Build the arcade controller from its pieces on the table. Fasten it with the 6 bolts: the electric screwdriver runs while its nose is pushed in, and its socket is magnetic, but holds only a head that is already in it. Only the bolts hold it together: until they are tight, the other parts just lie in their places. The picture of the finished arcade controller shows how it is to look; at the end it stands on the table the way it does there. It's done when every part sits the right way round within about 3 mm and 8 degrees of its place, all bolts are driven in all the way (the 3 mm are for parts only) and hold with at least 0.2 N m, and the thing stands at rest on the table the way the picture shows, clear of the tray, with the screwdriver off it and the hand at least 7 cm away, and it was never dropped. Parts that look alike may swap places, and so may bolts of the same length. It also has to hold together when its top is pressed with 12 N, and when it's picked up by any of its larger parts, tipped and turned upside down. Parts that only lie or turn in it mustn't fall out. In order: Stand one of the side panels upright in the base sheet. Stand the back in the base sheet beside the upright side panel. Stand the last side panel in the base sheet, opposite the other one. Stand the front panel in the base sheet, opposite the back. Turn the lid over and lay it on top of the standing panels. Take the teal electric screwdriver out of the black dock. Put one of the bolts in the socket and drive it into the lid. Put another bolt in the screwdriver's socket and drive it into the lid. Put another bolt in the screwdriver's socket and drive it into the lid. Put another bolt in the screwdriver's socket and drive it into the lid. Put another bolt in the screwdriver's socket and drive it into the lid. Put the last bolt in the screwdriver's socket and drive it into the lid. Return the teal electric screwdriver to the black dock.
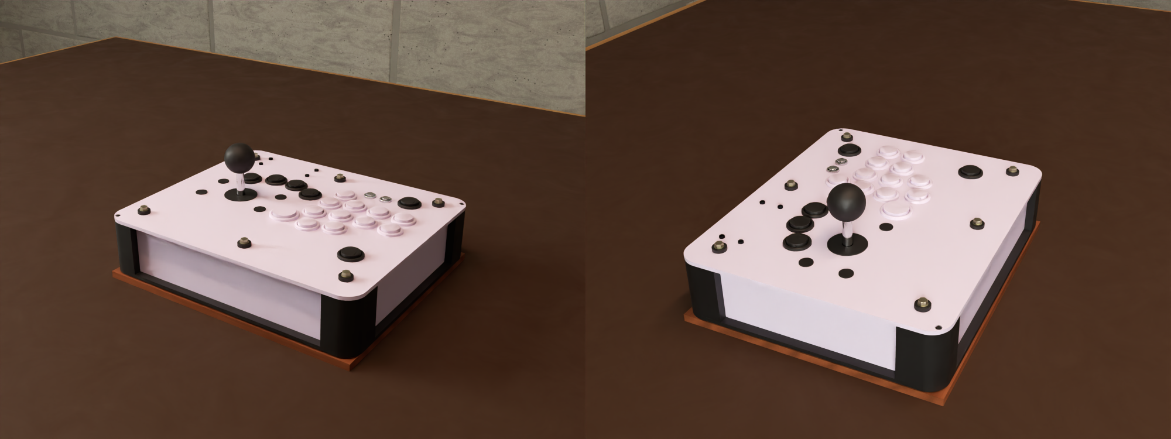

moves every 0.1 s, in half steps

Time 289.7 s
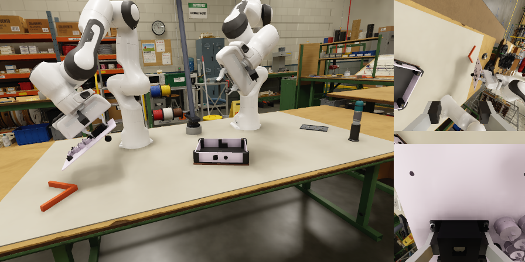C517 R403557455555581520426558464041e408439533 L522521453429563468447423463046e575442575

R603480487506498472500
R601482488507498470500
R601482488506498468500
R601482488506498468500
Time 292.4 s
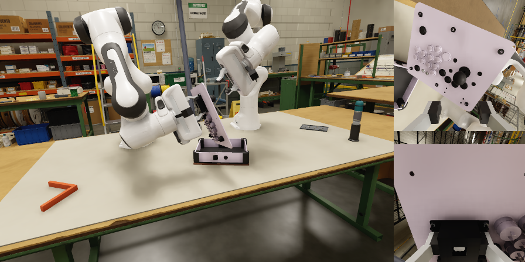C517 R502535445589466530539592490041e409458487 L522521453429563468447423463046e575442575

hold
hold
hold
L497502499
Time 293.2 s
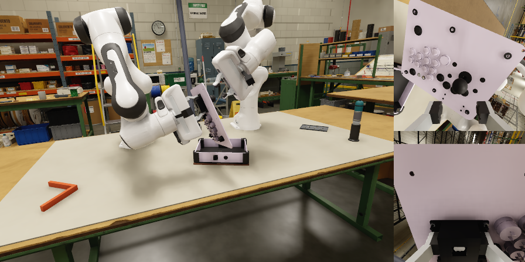C517 R502535445589465530539592491041e409458487 L517526451429563469448423463043e576444569

L466530486
L474522488
L478518491
L482516491
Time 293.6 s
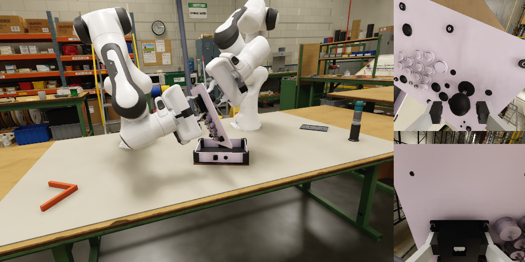C517 R502535445589465530539592491041e409458487 L512531449428562469448423463043e579447562

L486512494500500500503
L489508496
L496504497500498500496
hold
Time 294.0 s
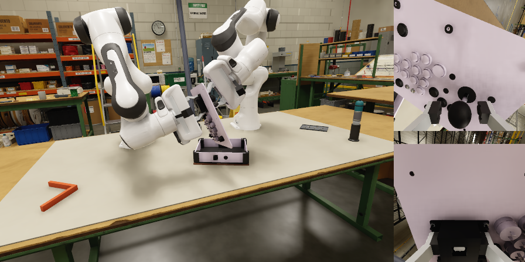C517 R502535445589465530539592491041e409458487 L510532448429562468449423463042e579449559

L500498500500500500500
L500500500500500500460
L500500500500500500460
L498500501500500500472
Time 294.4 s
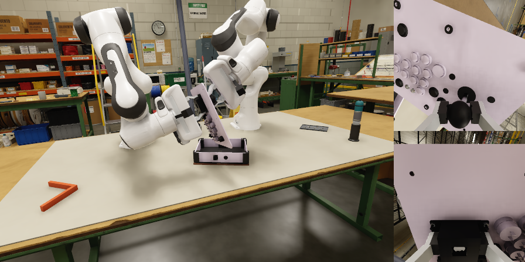C517 R501535445589465530539592491041e409458487 L510532448429562468449423463026e579449559

hold
hold
hold
hold
hold
hold
hold
hold
hold
L500500500
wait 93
R500498500500500500515
hold
hold
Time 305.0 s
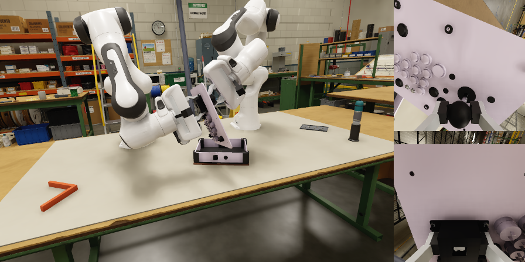C517 R501535445589465530539592491041e409458487 L510532448428562468449422463026e579449559

hold
hold
R502498499
L500496500
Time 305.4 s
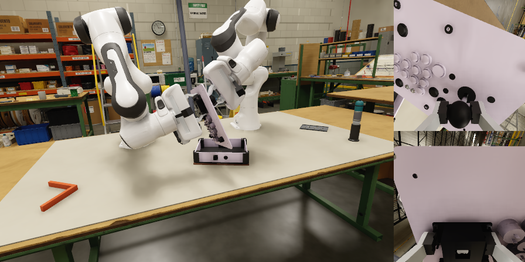C517 R502534445589465530539592491056e409458487 L510533448429563469448423463026e579449559

R500502500
R495502498
R485506496
R469512491
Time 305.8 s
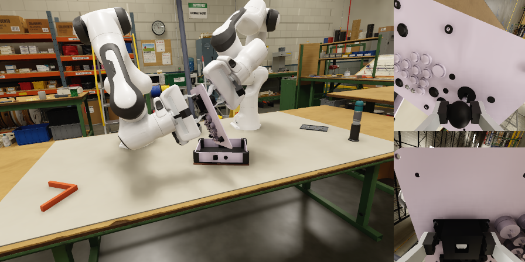C517 R499535444589465530539592491056e409458487 L510533448429563469448423463026e579449559

R447518484501500502500
R428520480508498507500
R412516485520492517500
R408510494529486528500
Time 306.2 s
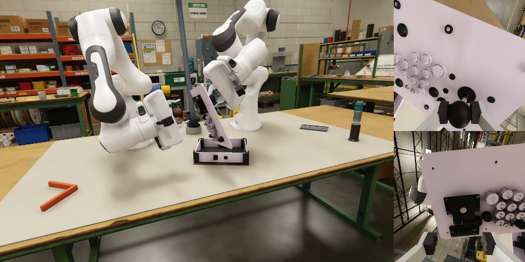C517 R486539441590468530534594498056e404458487 L510533448429563469448423463026e579449559

R408502499533484535500
R412498503536482536500
R419496507538482537500
R427500511539482539500
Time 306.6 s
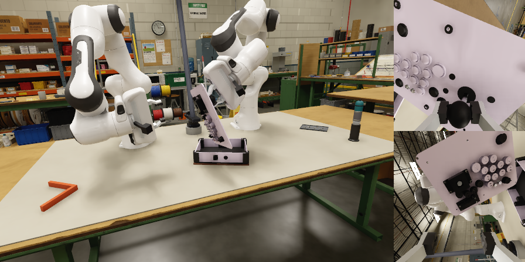C517 R465539442593486535503595531056e401453495 L510533448429563469448423463026e579449559

R443504515536484538500
R460512522536486538500
R478516529537488540500
R501520538538492541500
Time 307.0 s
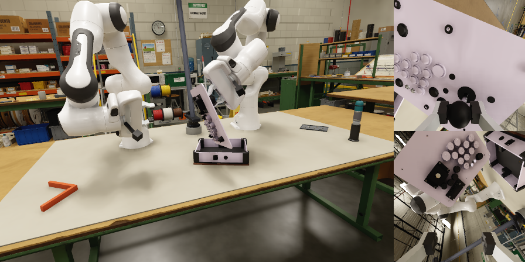C517 R457541447591502541474579555056e401449500 L510533448429563469448423463026e579449559

R520526546538494541500
R537532553536494540500
R547534555533496540500
R550532551528498535500
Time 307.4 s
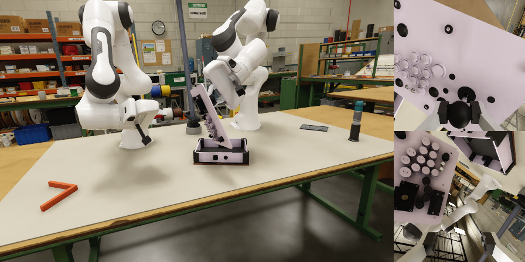C517 R465548458587516547452550572056e407446506 L510533448429563469448423463026e579449559

R541526542524498531500
R528518531516498523500
R519510520510500515500
R510506511506500508500
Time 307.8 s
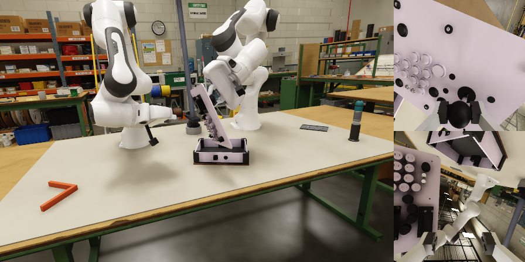C517 R471551464584523549445534577056e410445509 L510533448429563469448423463026e579449559

hold
hold
R500500500
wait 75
L504496503500504500500
L508496507501510497500
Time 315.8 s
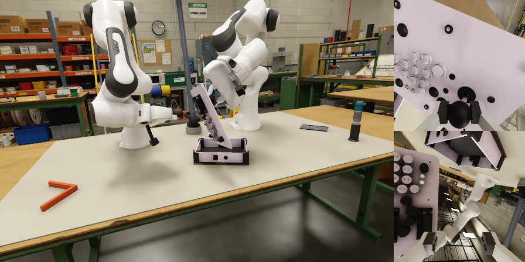C517 R471552464583524550445533577056e410445509 L510533448429563469448423463026e579449559

L516498514502518495500
L523498524505528491500
L531498531506538490500
L537496535507544488500
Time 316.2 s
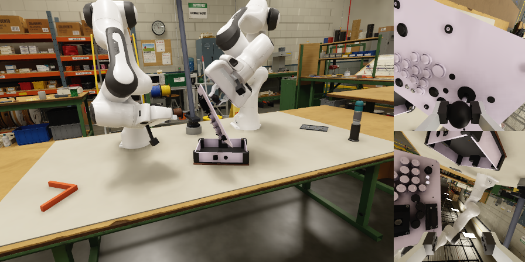C517 R471552464583524550445533577056e410445509 L514533453429569486436428473026e580447561

L537496535505546488500
L536494536505548488500
L537496533504548489500
L536496531501548488500
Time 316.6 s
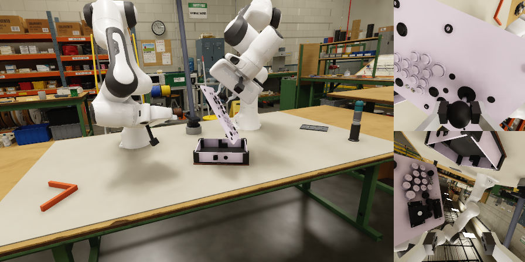C517 R471552464583524550445533577056e410445509 L521533460434575509425435492026e582447561

L535498530501548488500
L532498529502548490500
L529498528500548491500
L531496527498548492500
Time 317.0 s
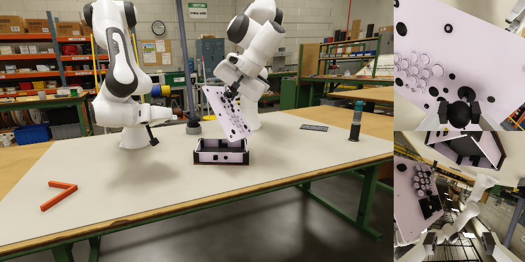C517 R471552464583524550445533577056e410445509 L529533467450580532422442523026e584449559

L529496528498550492500
L531496527498550492500
L529496528499548494500
L530494525497548495500
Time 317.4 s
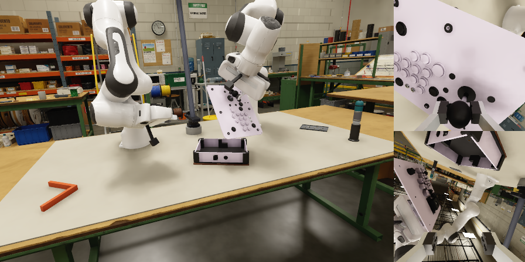C517 R471552464583524550445533577056e410445509 L536532472469584546432447551026e584449558

L528494526497550495500
L528494524495550494500
L522496522496548496500
L517498521496548496500
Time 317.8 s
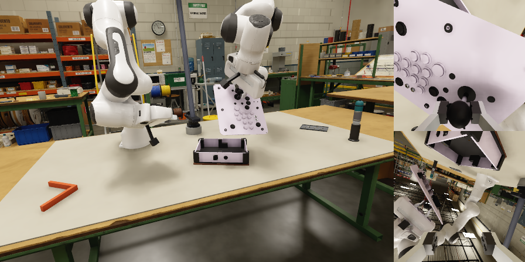C517 R471552464583524550445533577056e410445509 L542532478490586550454451574026e582449559

L510500520496550496500
L498502519496550496500
L487506515495548498500
L480508510495548498500
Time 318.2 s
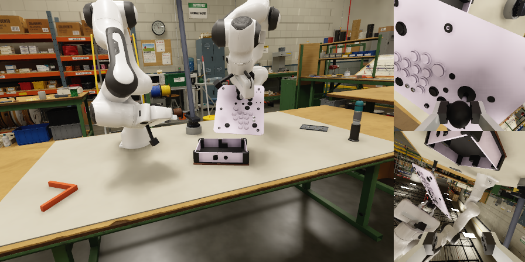C517 R471552464583524550445533577056e410445509 L543533481510588547483455588026e580447561

L475510508496550500500
L471512510497550499500
L471512510496548500500
L470510511496548500500
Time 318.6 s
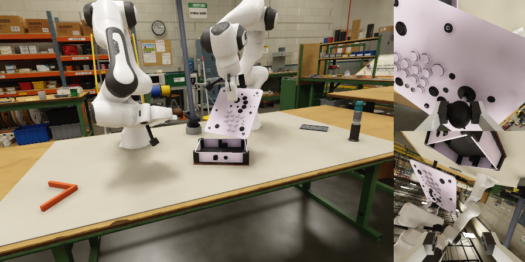C517 R471552464583524550445533577056e410445509 L537536483526589538516457589026e577447562

L471508510496548500500
L471510510497548499500e493496508
L470510508496548500500
L472510507498546501500
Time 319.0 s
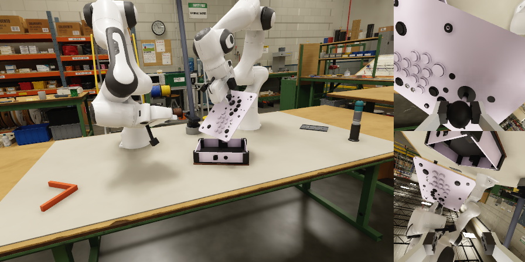C517 R471552464583524550445533577056e410445509 L531539485538589524548459578026e575446564

L472508507498548501500
L472510507498548501500
L470508506496548502500
L471510505498546501500
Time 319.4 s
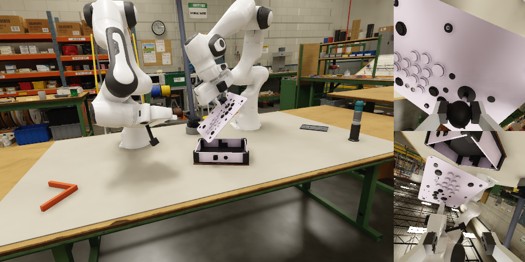C517 R471552464583524550445533577056e410445509 L526542486543590511570459559026e572445567

L472512507498546501500
L474514506498542501500
L479522506498532501500
L487534504498520501500
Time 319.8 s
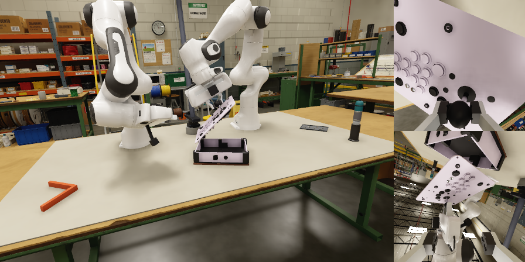C517 R471552464583524550445533577056e410445509 L520546487544590495586460531026e571445568

L493534504501510502500
L496524502501504502500
L498512501
L500502500
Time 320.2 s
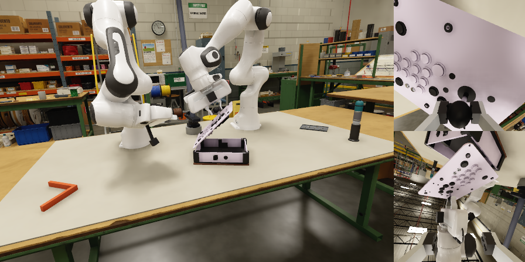C517 R471552464583524550445533577056e410445509 L519552488543590493588460526026e572446565

hold
hold
hold
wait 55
L499502498498502501500
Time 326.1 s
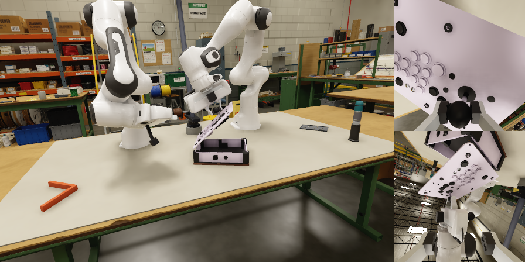C517 R471552464583524550445533577056e410445509 L519552488543590493588460527026e572446565

L496508497496502500500
L497512499
L497512499497502499500
L502512499498502501500
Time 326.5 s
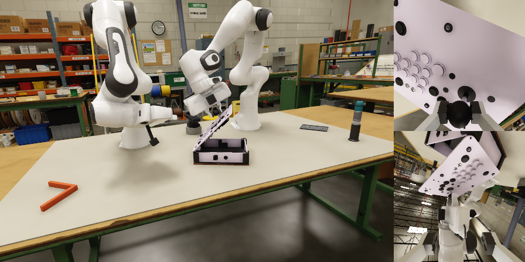C517 R471552464583524550445533577056e410445509 L518555487543590490588461527026e572447563

L504510500498500505500
L513512500501500511500
L519514497503500514500
L522516496502500517500
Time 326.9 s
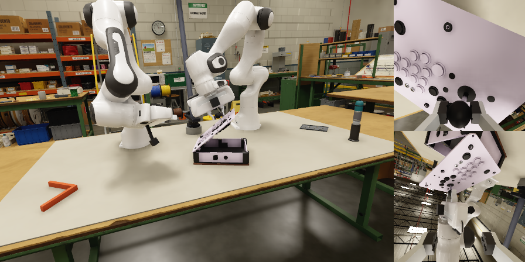C517 R471552464583524550445533577056e410445509 L521559487534593491591469526026e573446565

L525516497503498519500
L523516497504498518500
L519516497504500516500
L514512497502500513500
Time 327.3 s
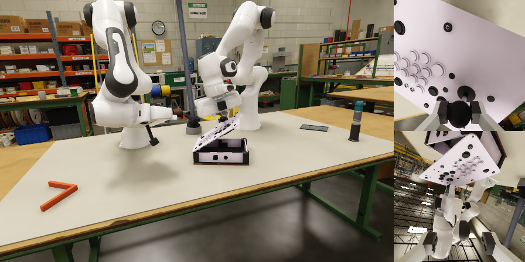C517 R471552464583524550445533577056e410445509 L526563487521597493595481525026e576445566

L512510496501498511500
L512512496501498511500
L513516498503500514500
L513514498503500514500
